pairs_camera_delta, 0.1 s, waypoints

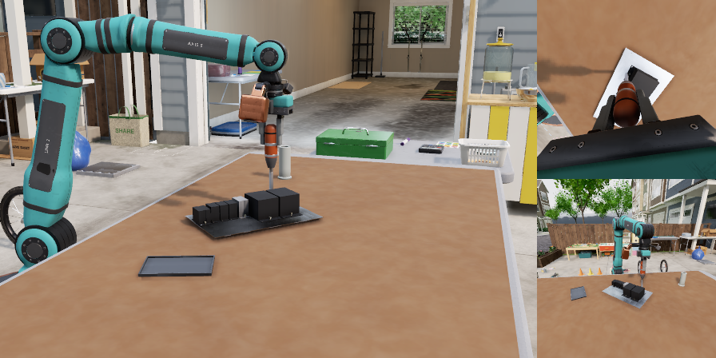R 7 -105 1548, 0 97 24, 94 8 -33, 35. Camera 475, 0 -97 -25

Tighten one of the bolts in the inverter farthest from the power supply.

position x=+6 y=+6 z=-6 rotation rx=-0.1 ry=+0.0 rz=+0.2 grip=-11
